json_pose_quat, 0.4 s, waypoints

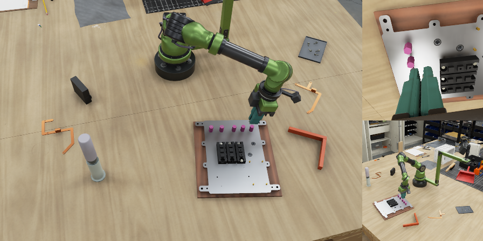R 422 170 117, -3 -16 -99, 99 -15 0, 6. Camera 1047 -240 1033, -59 15 -79, 24 97 0
{"arm": {"position": [0.422, 0.170, 0.117], "rotation": [0.053, 0.756, 0.650, -0.063], "gripper": 0.006}}

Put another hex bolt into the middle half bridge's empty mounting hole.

{"arm": {"position": [0.454, 0.138, 0.110], "rotation": [0.041, 0.917, 0.385, -0.098], "gripper": 0.000}}
